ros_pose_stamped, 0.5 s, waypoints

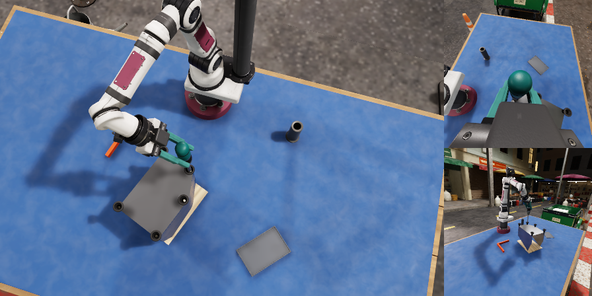R 317 52 351, -4 64 -77, 100 6 0, 34. Camera 560 228 1307, -29 -10 -95, -29 96 -1
pose: {position: {x: 0.3174, y: 0.0520, z: 0.3507}, orientation: {x: -0.644, y: -0.685, z: -0.232, w: 0.248}}
gripper: {position: 0.0341}

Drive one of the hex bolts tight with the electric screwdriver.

pose: {position: {x: 0.3177, y: 0.0517, z: 0.3471}, orientation: {x: -0.645, y: -0.685, z: -0.232, w: 0.247}}
gripper: {position: 0.0241}
